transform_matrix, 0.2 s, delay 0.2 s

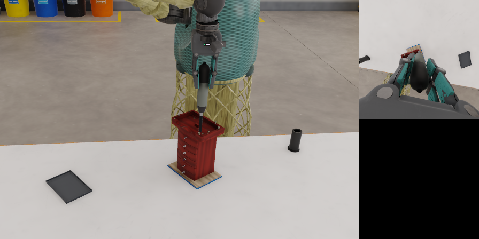R 755 -69 400, 1 0 -100, 10 -100 0, 30. Base. Camera 1823 -93 854, -87 -4 -49, -6 100 3
matrix: 0.995 0.099 0.006 0.755 0.099 -0.995 -0.003 -0.069 0.006 0.004 -1.000 0.400; gripper: 0.030
base: 0.000 0.000 0.000

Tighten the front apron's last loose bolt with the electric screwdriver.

matrix: 0.995 0.099 0.007 0.750 0.099 -0.995 -0.003 -0.072 0.006 0.004 -1.000 0.397; gripper: 0.000
